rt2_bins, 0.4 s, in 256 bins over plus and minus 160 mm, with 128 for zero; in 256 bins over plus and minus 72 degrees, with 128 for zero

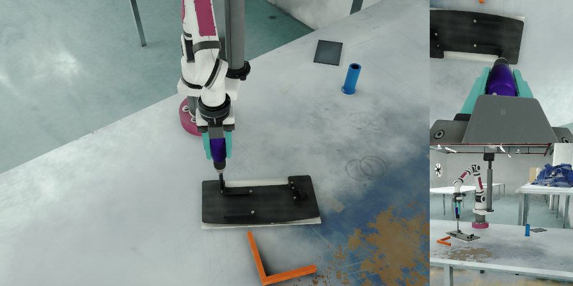R 291 118 189, 0 1 -100, 23 -97 -1, 37. Camera 812 264 857, -63 -18 -76, -21 98 -6

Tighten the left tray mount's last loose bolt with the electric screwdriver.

0 127 127 125 128 128 128 255
